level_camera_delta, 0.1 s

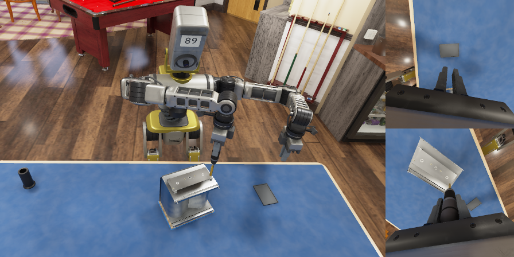R 158 658 692, 0 100 2, 26 -2 96, 30. L 456 737 764, 0 100 0, -1 0 -100, 13. Base. Camera 1759, 7 63 77, 99 -11 0

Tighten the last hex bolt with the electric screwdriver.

R501508498499500500490 L500500499500500500500 B500500500
